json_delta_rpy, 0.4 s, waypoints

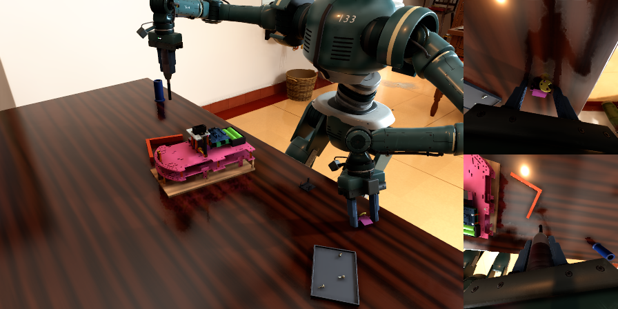R 447 -400 250, 0 0 -100, 34 -94 0, 31. L 316 342 15, 11 35 -93, -95 30 0, 52. Base. Camera 1024 696 634, -53 -68 -51, -79 62 0

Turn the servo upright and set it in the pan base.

{"right": {"position": {"x": -0.1, "y": 0.1, "z": 0.9}, "grip": 0.00}, "left": {"position": {"x": 0.5, "y": 0.1, "z": -1.1}, "rotation": {"roll": 0.0, "pitch": -0.1, "yaw": 0.0}, "grip": 0.25}}
